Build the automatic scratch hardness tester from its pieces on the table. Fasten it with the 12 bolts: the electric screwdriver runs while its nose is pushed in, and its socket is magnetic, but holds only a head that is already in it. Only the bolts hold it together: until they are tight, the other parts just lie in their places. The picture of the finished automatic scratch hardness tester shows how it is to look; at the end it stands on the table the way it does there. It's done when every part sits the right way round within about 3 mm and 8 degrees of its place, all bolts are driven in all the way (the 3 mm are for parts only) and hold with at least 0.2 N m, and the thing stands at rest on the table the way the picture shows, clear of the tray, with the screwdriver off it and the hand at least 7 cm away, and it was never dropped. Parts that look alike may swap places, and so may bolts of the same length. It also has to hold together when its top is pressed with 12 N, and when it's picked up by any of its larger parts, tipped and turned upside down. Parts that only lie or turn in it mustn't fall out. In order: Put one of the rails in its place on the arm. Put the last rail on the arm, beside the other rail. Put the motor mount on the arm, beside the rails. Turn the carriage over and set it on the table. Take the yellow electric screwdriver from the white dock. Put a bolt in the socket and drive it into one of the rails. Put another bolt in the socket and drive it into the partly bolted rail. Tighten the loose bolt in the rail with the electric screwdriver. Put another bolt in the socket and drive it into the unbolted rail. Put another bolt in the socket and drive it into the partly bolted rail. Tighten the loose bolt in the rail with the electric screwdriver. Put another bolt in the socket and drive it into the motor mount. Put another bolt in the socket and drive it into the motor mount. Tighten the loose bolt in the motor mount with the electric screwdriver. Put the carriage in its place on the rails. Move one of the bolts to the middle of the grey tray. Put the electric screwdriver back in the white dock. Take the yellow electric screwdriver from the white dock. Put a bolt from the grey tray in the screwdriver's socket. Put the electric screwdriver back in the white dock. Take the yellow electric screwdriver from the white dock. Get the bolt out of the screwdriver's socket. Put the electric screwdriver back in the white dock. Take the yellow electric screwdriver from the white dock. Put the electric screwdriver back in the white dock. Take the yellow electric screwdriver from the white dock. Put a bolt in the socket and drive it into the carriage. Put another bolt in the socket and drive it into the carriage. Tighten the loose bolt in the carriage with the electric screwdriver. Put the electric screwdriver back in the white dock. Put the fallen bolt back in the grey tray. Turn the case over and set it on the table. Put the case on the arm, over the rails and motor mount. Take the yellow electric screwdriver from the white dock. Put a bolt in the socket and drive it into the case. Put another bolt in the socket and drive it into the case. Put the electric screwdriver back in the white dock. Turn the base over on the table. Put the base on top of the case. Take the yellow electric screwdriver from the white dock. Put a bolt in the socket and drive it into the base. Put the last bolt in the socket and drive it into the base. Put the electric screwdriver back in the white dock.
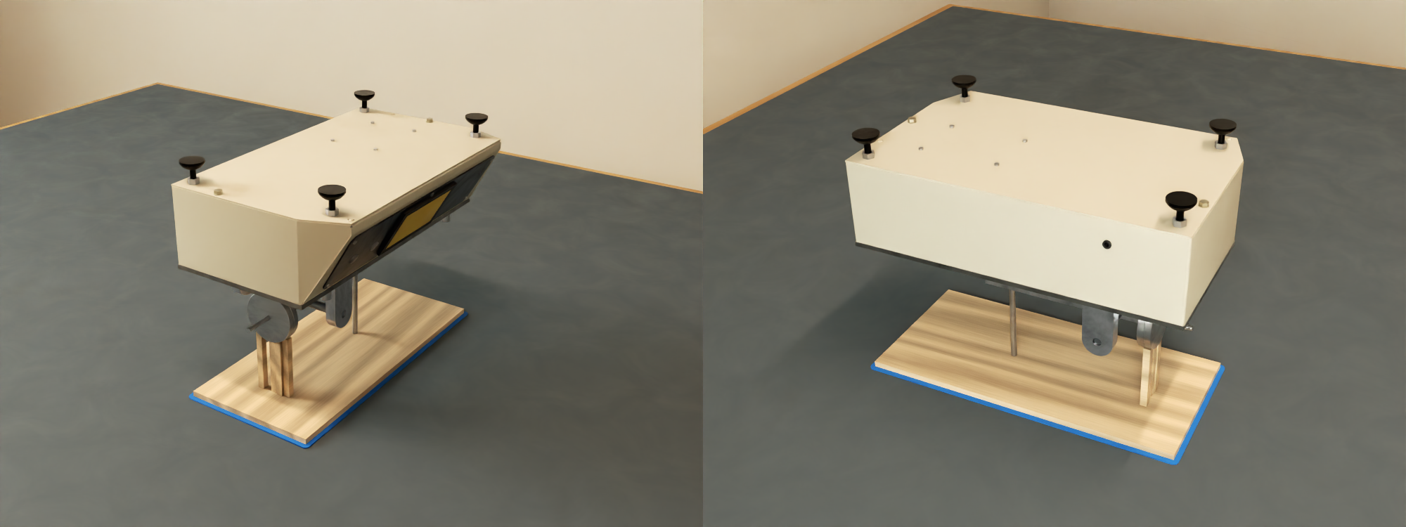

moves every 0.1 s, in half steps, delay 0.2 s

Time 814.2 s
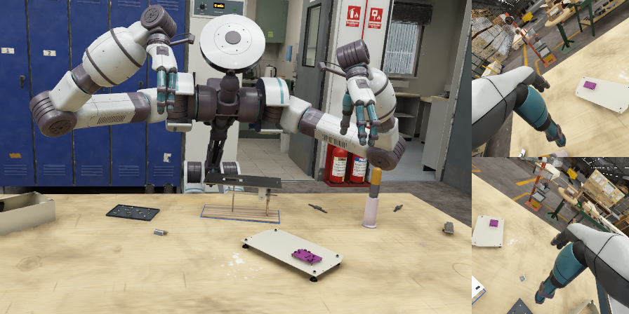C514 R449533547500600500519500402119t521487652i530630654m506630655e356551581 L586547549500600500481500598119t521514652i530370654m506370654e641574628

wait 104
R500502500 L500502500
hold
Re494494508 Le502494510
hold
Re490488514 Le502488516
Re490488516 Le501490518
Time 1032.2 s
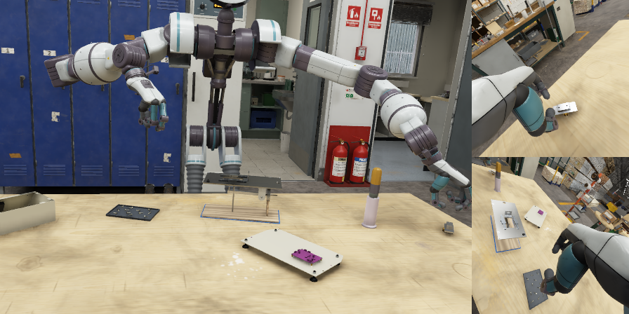C514 R433559584500600500565500424028t524525633i525591635m508554593e328522674 L682610578498599488402500521014t524466633i526418635m509446593e640515698

hold
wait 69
L500502498
L500512492500504500500
L499524485500510500500e492506486
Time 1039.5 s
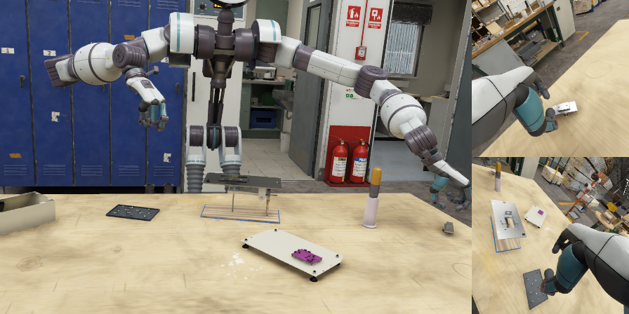C514 R433559584500600500565500424028t524525633i525591635m508554593e328522674 L682611578498599488402500521014t524466633i526418635m509446593e640515698

L500536480500514500500
L499542475498516500500
L498542481498514500500
L500532488498508500500
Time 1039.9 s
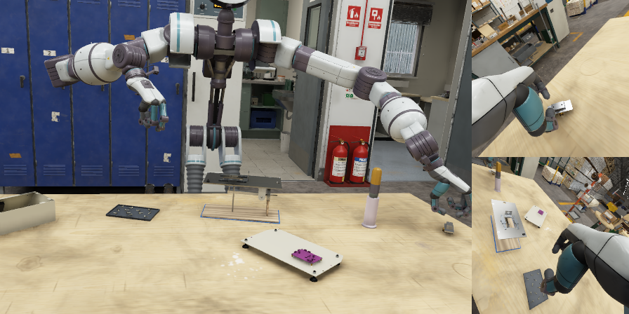C514 R433559584500600500565500424028t524525633i525591635m508554593e328523674 L682616575497599489404500528014t524466633i526418635m509446593e638517695

L501518494
L500510500500502500500
L498504500
hold
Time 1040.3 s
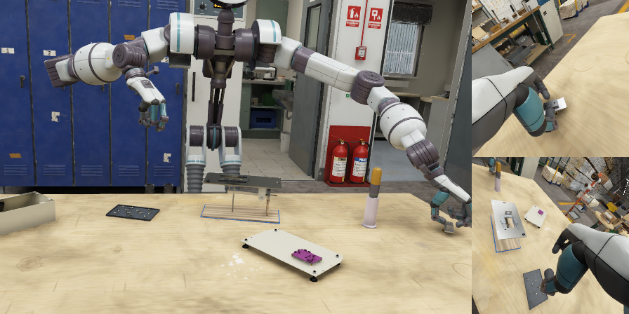C514 R433559584500600500565500424028t524525633i525591635m508554593e328523674 L682622573496599488406500533014t524466633i526418635m509446593e635521691

hold
Lt500498500i500502500
Lt500495500i501505500
Li501505500
Li501505500
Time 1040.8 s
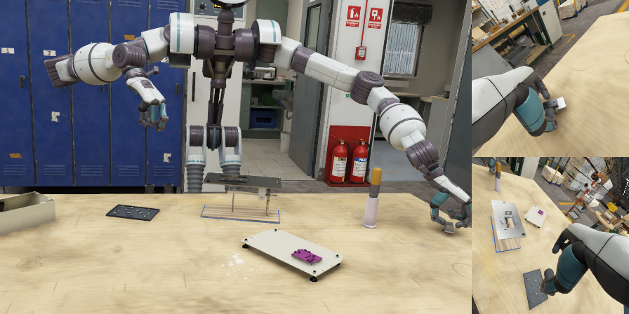C514 R433559584500600500565500424028t524525633i525591635m508554593e328523674 L682623573496599489406500534013t524465633i526418635m509446593e635522691

Li500505500
Lt500504500i500505500
Li500505500
Lt500500499i500501499
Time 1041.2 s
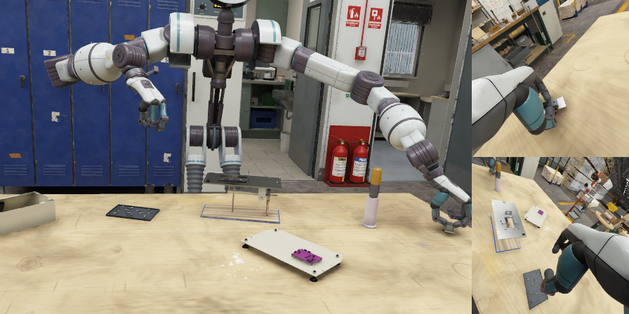C514 R433559584500600500565500424028t524525633i525591635m508554593e328523674 L682623573496599489406500534006t524461633i527425636m509446593e635522691

L500502500t501494498i501504497m500500497
Lt501490497i501506496m500501496
L500500500t501490497i501508496
Lt501491497i502509496m500500496
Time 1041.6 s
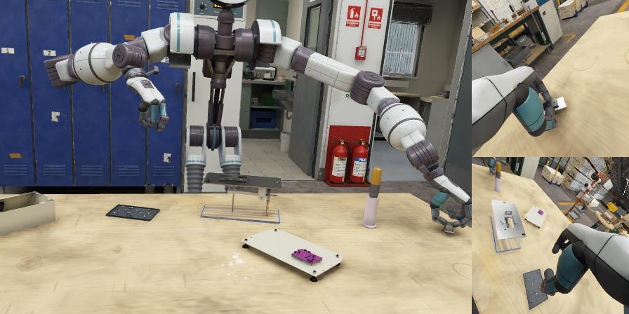C514 R433559584500600500565500424028t524525633i525591635m508554593e328523674 L682623573496599489406500534005t524462632i527427635m509446592e635522691

Lm500500496
Lt501491497i502510496m500500496
Lm500500496
Lm500500496
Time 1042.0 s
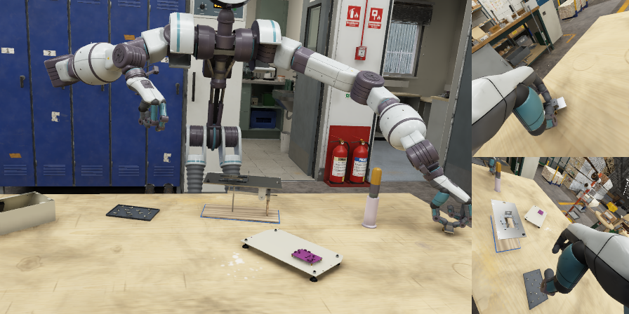C514 R433559584500600500565500424028t524525633i525591635m508554593e328523674 L682623573496599489406500534003t525460633i527427635m509446586e635522691

Lm500500496
Lm500500496
Lm500499497
hold
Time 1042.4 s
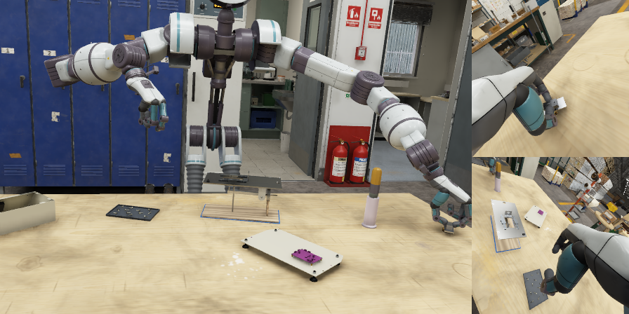C514 R433559584500600500565500424028t524525633i525591635m508554593e328523674 L682623573496599489406500534003t525461633i527428636m509446582e635522691

Lm500498499
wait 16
Li501510495
hold
hold
